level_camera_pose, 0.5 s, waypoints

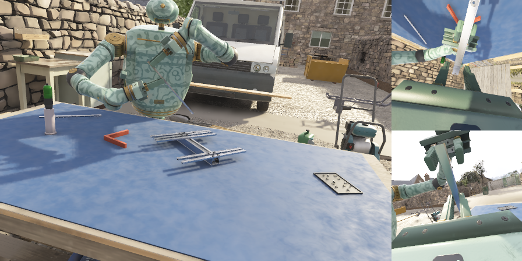R -128 190 1206, 89 -41 20, 23 2 -97, 14. L -164 117 1196, -70 70 -13, 22 3 -98, 34. Base. Camera 457, 3 31 95, 100 -9 0
R468547552589459520523502403014 L459529549430570487522503402034 B500500500

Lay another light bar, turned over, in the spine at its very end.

R468547552589459520523502403000 L458530549430570486522503402000
